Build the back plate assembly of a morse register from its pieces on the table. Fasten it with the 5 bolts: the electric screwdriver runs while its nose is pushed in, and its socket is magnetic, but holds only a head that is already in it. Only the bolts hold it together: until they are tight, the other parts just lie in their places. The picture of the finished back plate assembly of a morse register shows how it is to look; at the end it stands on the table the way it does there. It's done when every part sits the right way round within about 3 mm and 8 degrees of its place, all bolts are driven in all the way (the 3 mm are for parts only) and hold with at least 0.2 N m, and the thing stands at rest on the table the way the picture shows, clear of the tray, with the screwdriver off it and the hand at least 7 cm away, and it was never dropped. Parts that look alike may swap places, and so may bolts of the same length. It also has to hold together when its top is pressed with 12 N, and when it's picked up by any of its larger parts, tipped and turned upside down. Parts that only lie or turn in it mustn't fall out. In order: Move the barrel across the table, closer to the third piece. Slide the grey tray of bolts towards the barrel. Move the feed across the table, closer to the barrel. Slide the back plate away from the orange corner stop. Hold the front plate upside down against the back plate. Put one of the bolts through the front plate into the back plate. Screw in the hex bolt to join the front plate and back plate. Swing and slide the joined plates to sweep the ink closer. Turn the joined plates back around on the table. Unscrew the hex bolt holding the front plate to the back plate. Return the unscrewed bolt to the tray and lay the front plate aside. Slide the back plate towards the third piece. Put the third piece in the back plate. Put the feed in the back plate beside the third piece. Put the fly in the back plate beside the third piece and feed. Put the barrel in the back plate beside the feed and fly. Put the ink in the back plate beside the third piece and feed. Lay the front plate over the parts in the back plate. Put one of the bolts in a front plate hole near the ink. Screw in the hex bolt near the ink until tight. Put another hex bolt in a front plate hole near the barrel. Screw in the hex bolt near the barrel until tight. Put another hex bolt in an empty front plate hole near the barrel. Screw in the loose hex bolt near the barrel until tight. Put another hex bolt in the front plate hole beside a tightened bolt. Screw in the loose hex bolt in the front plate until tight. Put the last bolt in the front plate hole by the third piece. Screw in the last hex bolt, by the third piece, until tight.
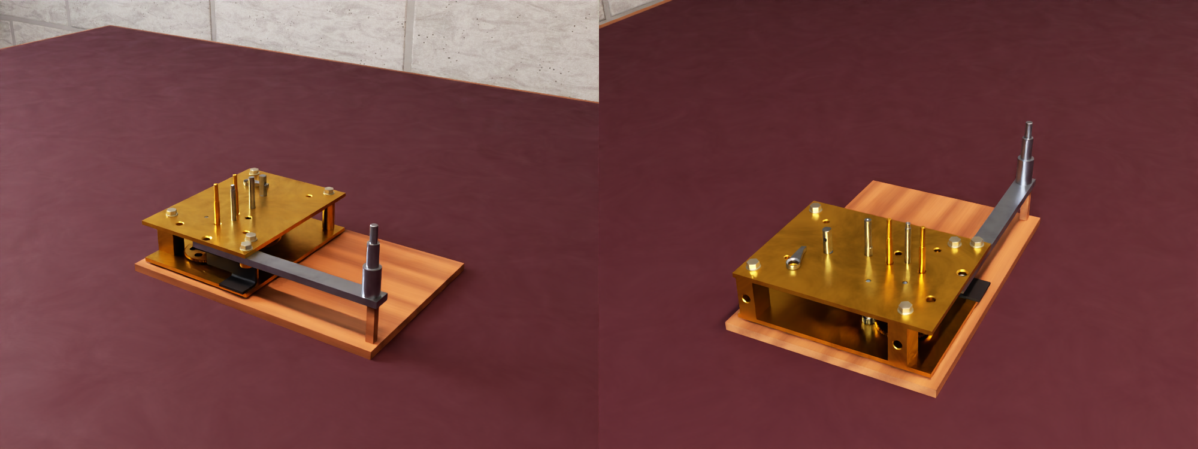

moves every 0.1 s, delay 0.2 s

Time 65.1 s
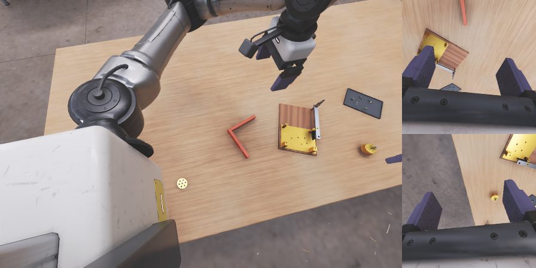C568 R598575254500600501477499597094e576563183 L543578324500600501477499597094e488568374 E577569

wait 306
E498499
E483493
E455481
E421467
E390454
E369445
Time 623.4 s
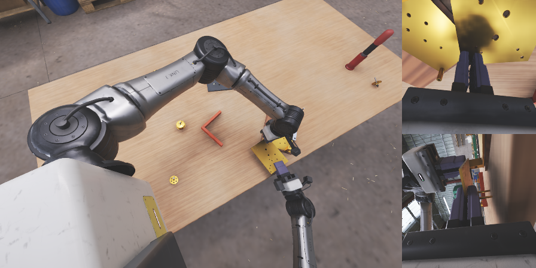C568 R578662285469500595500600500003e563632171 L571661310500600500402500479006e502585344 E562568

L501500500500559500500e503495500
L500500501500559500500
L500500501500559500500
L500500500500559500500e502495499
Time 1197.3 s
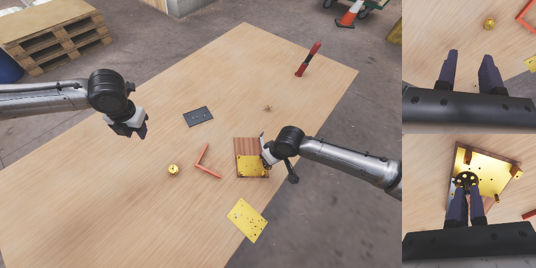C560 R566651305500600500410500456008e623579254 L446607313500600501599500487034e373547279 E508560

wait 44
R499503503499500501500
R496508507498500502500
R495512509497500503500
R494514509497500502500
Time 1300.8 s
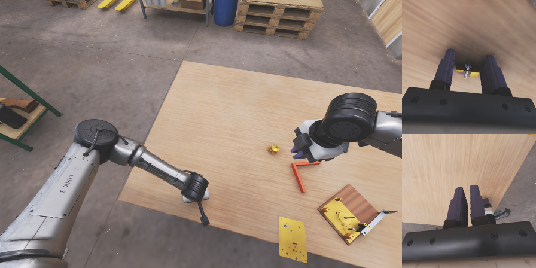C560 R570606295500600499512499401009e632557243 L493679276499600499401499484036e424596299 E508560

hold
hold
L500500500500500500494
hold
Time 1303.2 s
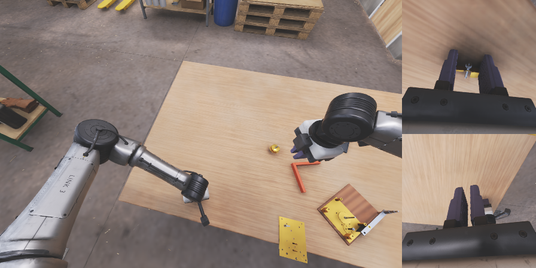C560 R570606295500600499512499401009e632557243 L493679276499600499401499484034e424596299 E508560

R480501503500503508500 L501482503501502500500
R466501504499505514500 L501471507501503500500e499477506
R456501506499506519500 L502462508502505500500
R449502507500507522500 L503459509503508500500
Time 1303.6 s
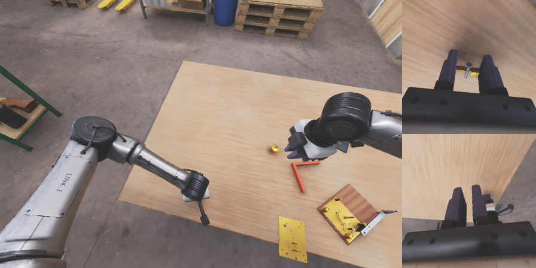C560 R564606296492600499509500400017e631558244 L494673276500600501401500485033e423593300 E508560

R446502508500508524500 L503461509504510500500
R444502508500508524500 L503466510506514499500e501469505
R445501509501508524500 L504472512508519498500
R449500508502507523500e489518513 L505478513509523498500
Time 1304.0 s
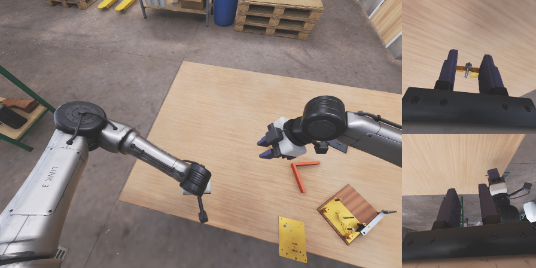C560 R543608299461592501498500400030e628564250 L495657280501600506400501498033e423581303 E508560

R456499507502506521500 L505481513510525498500
R467499505501505516500 L506483514511525497500
R477499504501504511500 L506483515511525496500e494479499
R488500502e496504503 L506483515509526495500
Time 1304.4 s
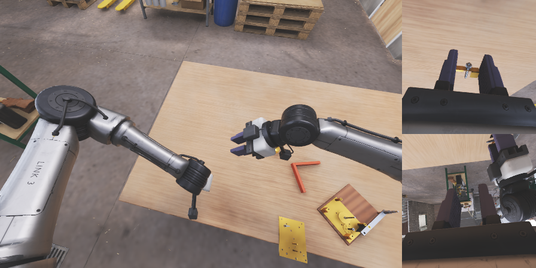C560 R522607302435575507489500401030e623571256 L497647286508598519406502533033e423570304 E508560

R496500501 L506483514509526494500
L507482515508525492500
L507485513507525492500
L506482512507526492500
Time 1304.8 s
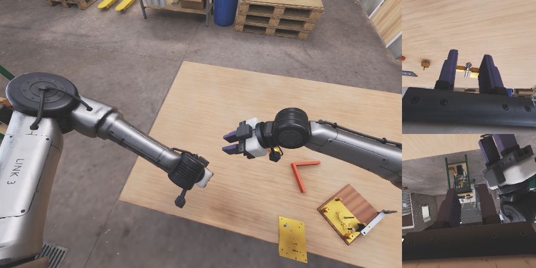C560 R518607303430571509486500401030e621574258 L500640292525593526425501566033e419561303 E508560

L506483512507526491500e481484493
L506483513506526490500
L506482512504526490500
L506483510502525490500
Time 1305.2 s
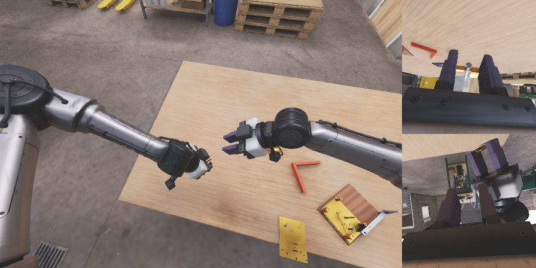C560 R518607303430571509486500401030e621573258 L502632297546586522455501589033e411554301 E508560

L507484509501524490500e503469495
L506487507501519492500
L506489507502513493500e504488499
L504492505501511495500e478529500
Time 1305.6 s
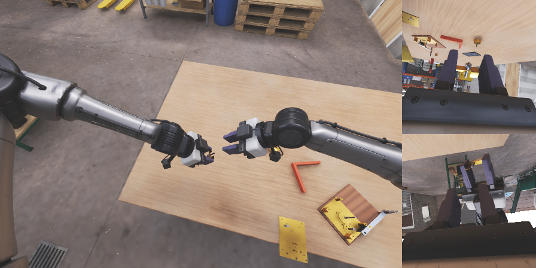C560 R518607303430571509486500401030e621574258 L505625301563578505490502599033e408544298 E508560

L501493503501511496500e469545499
L500494502500511496500
L502493503500509495500
L502495503500506497500
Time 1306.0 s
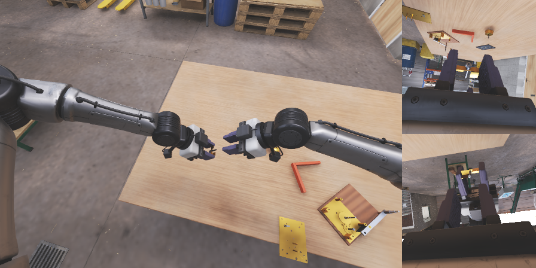C560 R518607303430571509486499401030e621574258 L506621303568573495506501600033e403549298 E508560

L500498501501503499500
hold
hold
hold
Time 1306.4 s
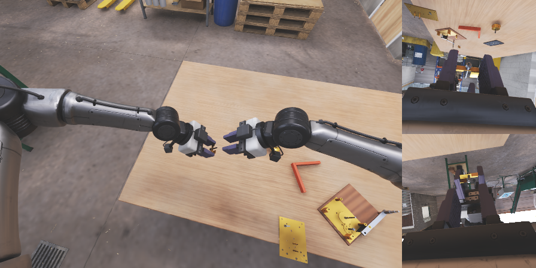C560 R518607303430571509486500401030e621574258 L506620304570571490514500599033e399557297 E508560

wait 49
R500500500502498500500
R500500500507493499500
R500500499514486497500
R499500499522477495500
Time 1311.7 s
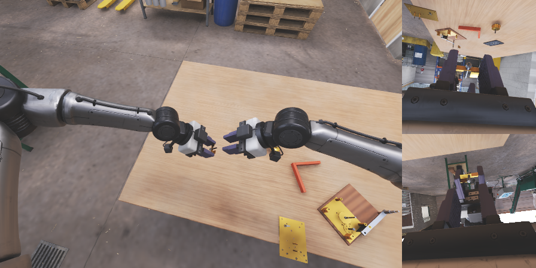C560 R518607303430571509487501401030e621574258 L506620304570571490514500599033e399557297 E508560

R499500499528471495500e499501501
R499500500532467495500
R500500500534465495500
R500501500534464495500
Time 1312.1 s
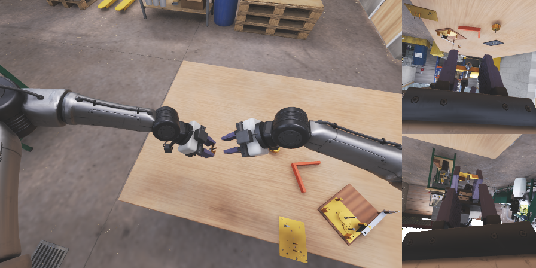C560 R518607302431572509519530406030e621575258 L506620304570571490514500599033e399557297 E508560

R501500500533465495500e500503499
R500500500531467495500
R500500501528471496500
R500500501521479497500
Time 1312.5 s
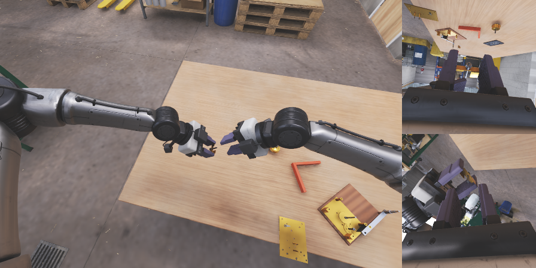C560 R518607303431572509561564452030e620577258 L506620304570571490514500599033e399557297 E508560

R500500500513487498500 L500500500
R500500500506493499500
hold
hold
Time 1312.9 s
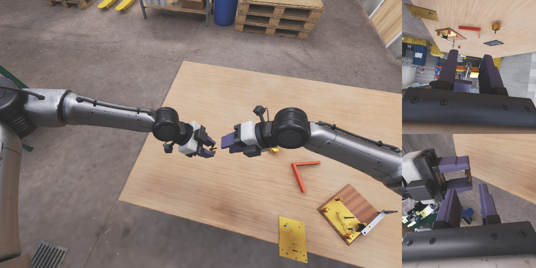C560 R518607303432572510572569496030e620578258 L506620304570571490514500599033e399557297 E508560

hold
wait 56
R498502499501501500483
R494507497502501500500
R490511496503502500500
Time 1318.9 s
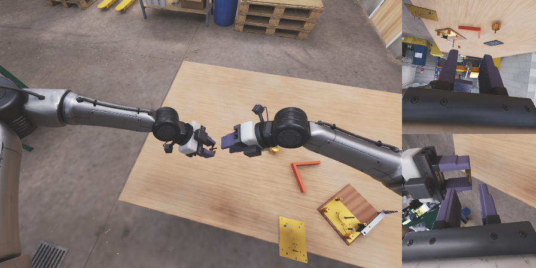C560 R518607303432572510573569499030e620579258 L506620304570571490514500599033e399557297 E508560

R487513495503502500500
R488512495503502500500e495503505
R490510497
R493508499
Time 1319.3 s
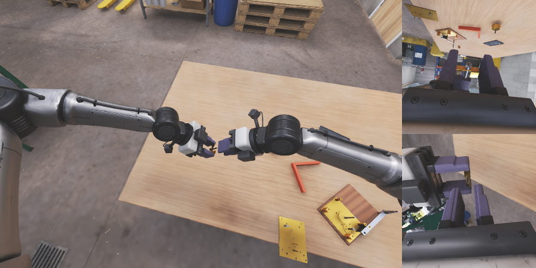C560 R514611301432572514573569499014e619581259 L506620304570571490514500599033e399557297 E508560

R493506501
R495505502
hold
R500501500
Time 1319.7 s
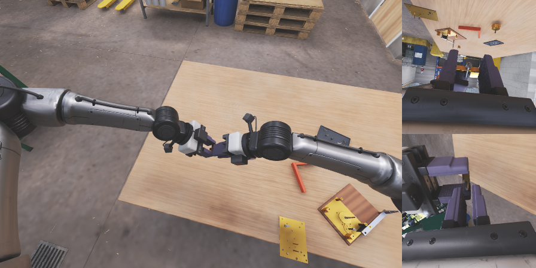C560 R510614301432572516572569500013e617581261 L506619304570571490514500599033e399556297 E508560

R500500499500500500487
hold
R500500500
hold
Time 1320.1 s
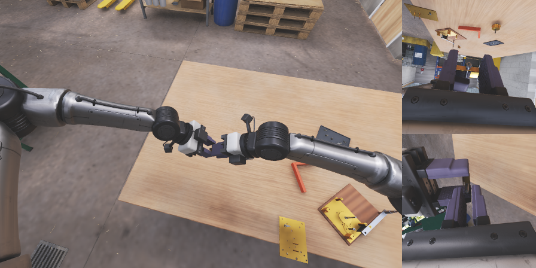C560 R510615301432572516572569500013e616582261 L506619304570571490514500599033e399556297 E508560

hold
hold
hold
hold
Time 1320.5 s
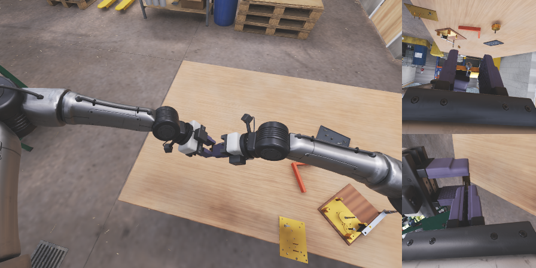C560 R510615301432572516572569500003e616582261 L506619304570571490514500599033e399556297 E508560

hold
hold
hold
hold
hold
L500500500500500500514
L500500500500500500512
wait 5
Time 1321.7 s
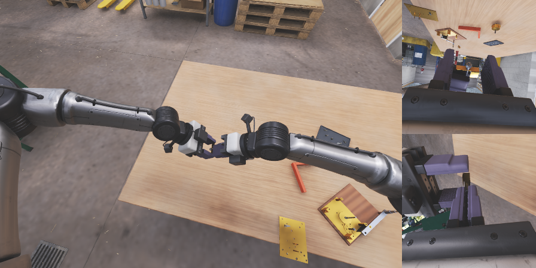C560 R510615301432572516572569500003e616582261 L506619304570571490514500599045e399556297 E508560

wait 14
R502498500 L498499500
R507493498 L491495501
R512488497 L482491502
R515485496500500499500 L475489503500500502500
R517485497499500497500 L468488504500500505500
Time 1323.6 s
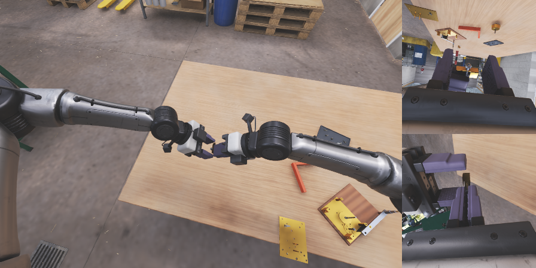C560 R511614301432572516573569500003e617581261 L505619304570571490514500599045e397556296 E508560

R520488498498500493500 L461489506502500512500e478481485
R524492498497500487500 L453490507503500518500
R529496498495500480500 L447491509503500523500e484470483
R534500499494500475500 L443492509503500525500
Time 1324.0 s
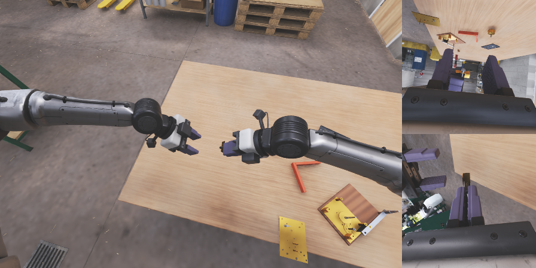C560 R518608299436575515576565499003e622576257 L491614306563577491514500599045e387553290 E508560

R536500500493500473500 L443490508504500526500e489473483
R536500500493500472500 L445491507504500526500
R533500500494500473500e491475508 L448491507503500524500
R529500500495500477500 L454492507502500521500e492493491
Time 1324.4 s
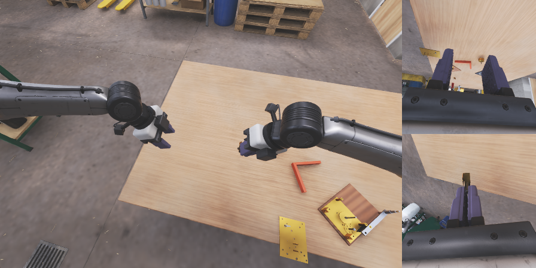C560 R532607299464593509593537495003e622566258 L468610309534594496514499599045e380542283 E508560

R522499500496500483500e494487506 L466494506502500517500
R514498501497500489500 L479497505502500511500e499495499
R507502501 L490501503501500506500
R502500500500500498500 L496500500
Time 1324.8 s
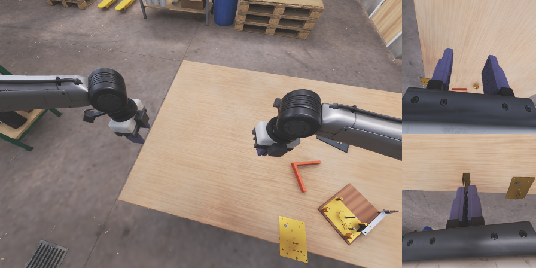C560 R544607299495600501600505493003e619559260 L449607312505600499514500599045e376538278 E508560

R500499500
hold
hold
hold
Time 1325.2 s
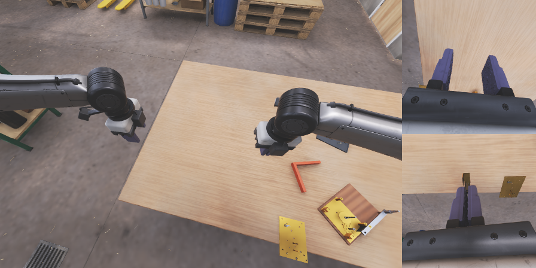C560 R546606299501600501600499493003e618558261 L446606312500600500514500599045e376537278 E508560

hold
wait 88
R505502497500504500500
R511505494500509500500
R520510490500516500500e516502483
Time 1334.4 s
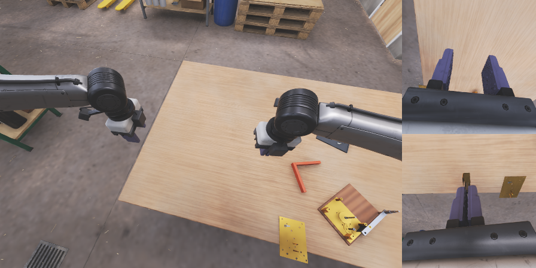C560 R546607299500600501600500493003e618558261 L446606312500600500514500599045e376537278 E508560

R528515486499522500500
R534516483500526500500
R536516480500528500500
R536516479500529500500
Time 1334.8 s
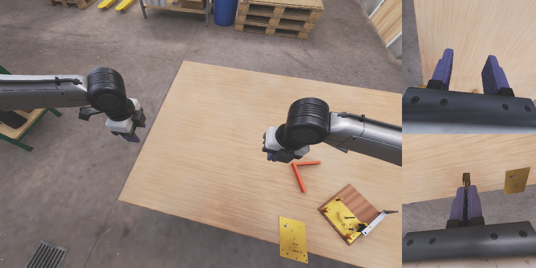C560 R554611295500600500596500471003e624560254 L446606312500600500514500599045e376537278 E508560

R535517480499529500500
R535518480500529500500
R535518479500529500500
R536518479500529500500
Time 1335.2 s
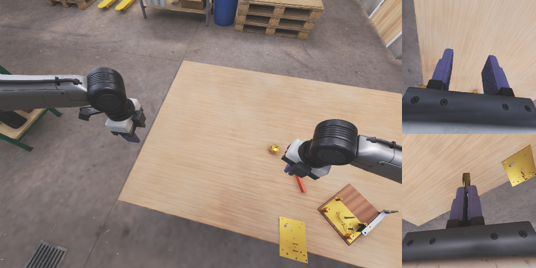C560 R569618286500600500575500434003e635564239 L446606312500600500514500599045e376537278 E508560

R537518479500529499500
R537518480499529499500
R538517481500529500500
R538518481500529500500
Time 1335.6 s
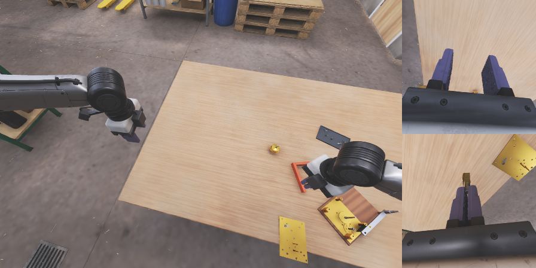C560 R585626277500600500540500408003e642568221 L446606312500600500514500599045e376537278 E508560

R539518480500529500500
R538518480500529500500
R536518479500530500500
R535518480500529500500
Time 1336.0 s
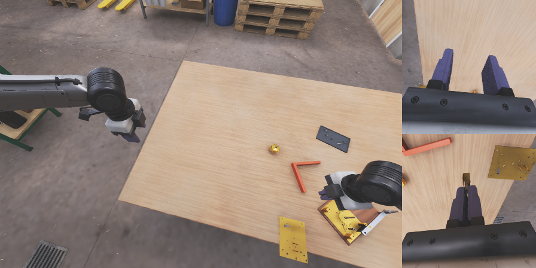C560 R601633269500600499498499400003e645569203 L446606312500600500514500599045e376537278 E508560

R535517482500529499500
R536517482500529499500
R537518481500529500500
R536517481500526500500
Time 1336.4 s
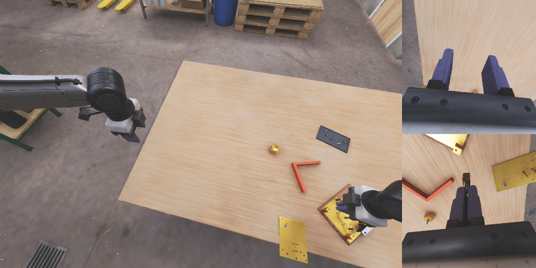C560 R616641261500600500455499411003e646569189 L446606312500600500514500599045e376537278 E508560

R534515482500522500500e497501481
R527512486500514500500
R520509489
R512505494
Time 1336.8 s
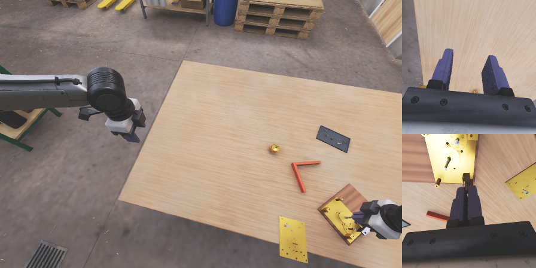C560 R632648253499600500425499434003e645567180 L446606312500600500514500599045e376537278 E508560

hold
hold
R499500500
hold
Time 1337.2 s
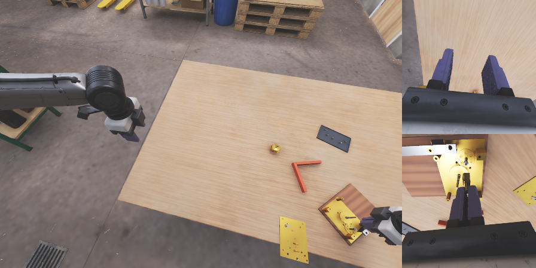C560 R638650250499600500422499438003e644567178 L446605312500600500514500599045e376537277 E508560

hold
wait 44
R498503502
R495507505499500499500
R492511507498500498500
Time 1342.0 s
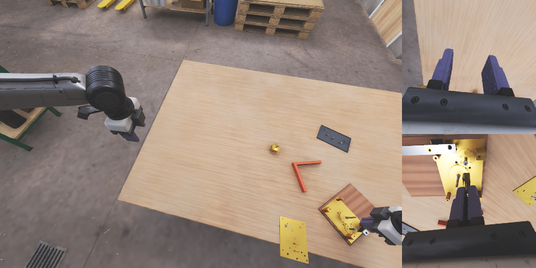C560 R637650250499600500422499438003e644567178 L446605312500600500514500599045e376537277 E508560

R491514507498500498500
R493515506498500499500
R496516503498500499500
R499515501498500498500
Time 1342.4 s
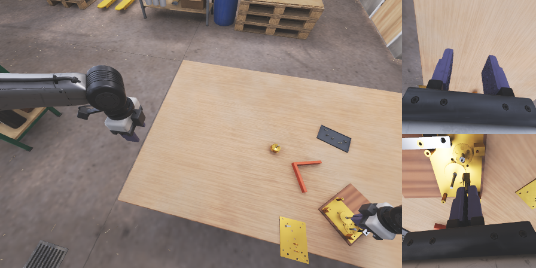C560 R634655252502600497422499438003e645568183 L446605312500600500514500599045e376537277 E508560

R500515500
R500514500499500498500
R501513501498500498500
R501511500498500497500
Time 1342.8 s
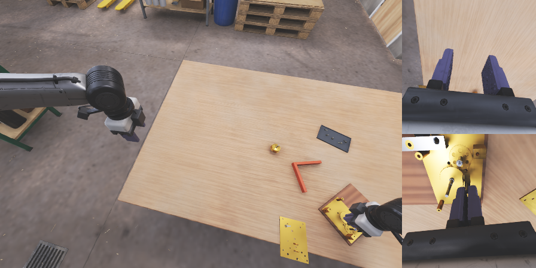C560 R633662253504600495422499438003e646570188 L446605312500600500514500599045e376537277 E508560

R501509500497500496500
R501507499497500496500
R501503500
hold
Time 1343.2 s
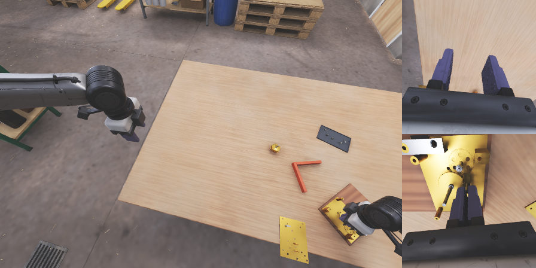C560 R634666253508599491422501438003e646572193 L446605312500600500514500599045e376537278 E508560

hold
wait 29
R500501500
R501502499
R501502498
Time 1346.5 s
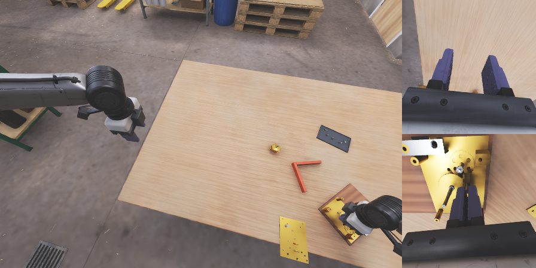C560 R634666253510599490422501438003e646573194 L446605312500600500514500599045e376537277 E508560

hold
hold
hold
hold
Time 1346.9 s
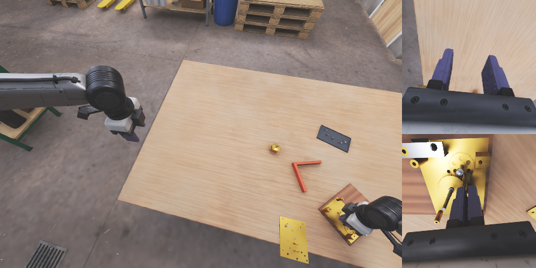C560 R634667253510599490422501438003e646573194 L446605312500600500514500599045e376537277 E508560

hold
hold
hold
R499500501
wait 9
R501500500
hold
hold
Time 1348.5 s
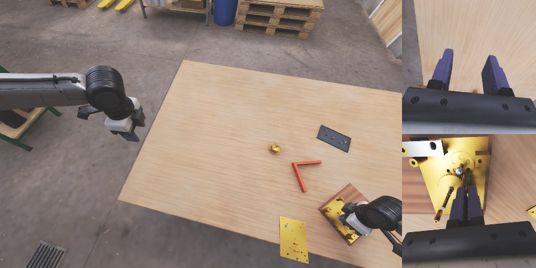C560 R634667253510599490422501438003e646573194 L446605312500600500514500599045e376537277 E508560

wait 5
R500502500 L500502500
R500504500 L500504500
L500504500
hold
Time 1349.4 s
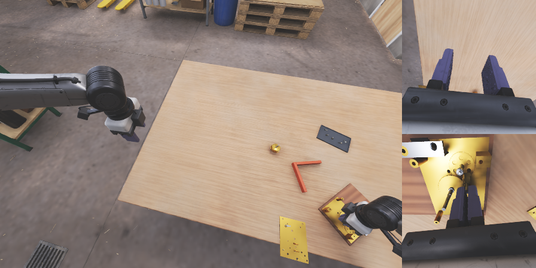C560 R634668253510599490422501438003e646573194 L446606312500600500514500599045e376537278 E508560

hold
hold
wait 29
R500500499500500501500
R500500499502500502500
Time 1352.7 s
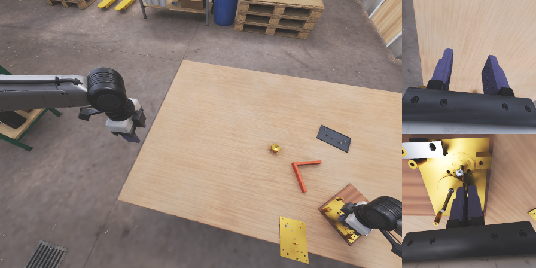C560 R634668253510599490422501438003e646573194 L446607312500600500514500599045e376537278 E508560

R500500499503500503500
R501500499503500504500
R501500499503500504500
R501500499503500504500
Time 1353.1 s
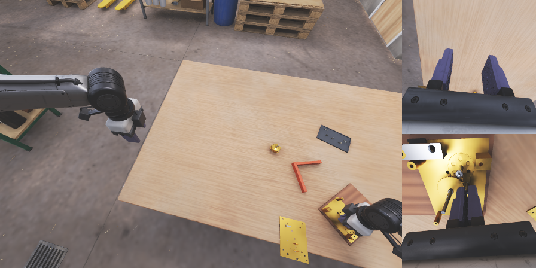C560 R634668253506600493422501438003e646573193 L446607312500600500514500599045e376537278 E508560

hold
R500500499501500501500
hold
hold
